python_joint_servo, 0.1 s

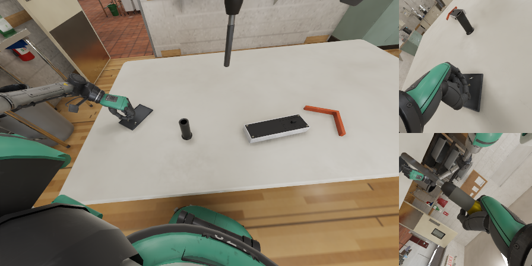R joints 92 28 -50 104 -63 47 70, 448 124 512, 56 82 -8, -83 56 -7, 0, tips 35 61 104, 20 35 71, 5 35 71, -9 30 66, -21 29 64. L joints 75 86 -90 71 -41 67 80, 418 512 22, 1 -3 -100, -40 91 -4, 0, tips 18 -39 106, 19 -52 108, 7 -43 70, -10 -40 63, -21 -39 57. Torso joints 210. Base. Head 20 46. Camera 145 28 488, 52 24 -82, 34 -94 -6
right.servo_j([1.614, 0.480, -0.867, 1.813, -1.098, 0.813, 1.224])
right.gripper.move(0.000)
right.move_thumb(0.035, 0.061, 0.104)
right.move_index(0.020, 0.035, 0.071)
right.move_middle(0.005, 0.035, 0.071)
right.move_ring(-0.009, 0.030, 0.066)
right.move_little(-0.021, 0.029, 0.064)
left.servo_j([1.305, 1.496, -1.569, 1.247, -0.712, 1.161, 1.403])
left.gripper.move(0.000)
left.move_thumb(0.018, -0.039, 0.106)
left.move_index(0.019, -0.052, 0.108)
left.move_middle(0.007, -0.043, 0.070)
left.move_ring(-0.010, -0.040, 0.063)
left.move_little(-0.021, -0.039, 0.057)
torso.move(0.210)
base.move(0.000, 0.000, 0.000)
head.move(0.348, 0.804)

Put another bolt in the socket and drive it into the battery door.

right.servo_j([1.619, 0.482, -0.867, 1.807, -1.095, 0.824, 1.222])
right.move_thumb(0.034, 0.064, 0.103)
right.move_index(0.021, 0.044, 0.057)
right.move_middle(0.004, 0.044, 0.054)
right.move_ring(-0.011, 0.043, 0.053)
right.move_little(-0.022, 0.039, 0.047)
left.servo_j([1.322, 1.487, -1.553, 1.242, -0.709, 1.199, 1.460])
left.move_thumb(0.018, -0.040, 0.105)
left.move_middle(0.007, -0.043, 0.071)
head.move(0.348, 0.805)
